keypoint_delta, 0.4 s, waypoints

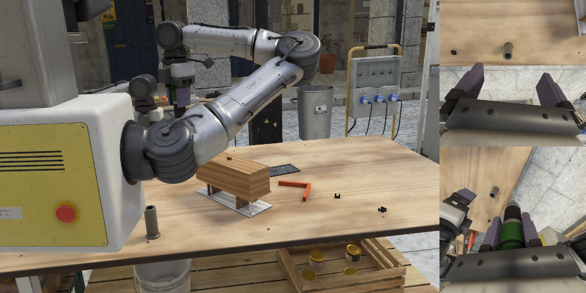R -123 180 995, 0 100 1, 65 1 -76, 33. L -242 325 1116, 0 100 0, 100 0 -10, 94. Base. Camera 629, -2 30 95, 100 6 0

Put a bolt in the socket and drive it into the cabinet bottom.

R501499500521500475478499525 L500499500502500501502501501 B611522367
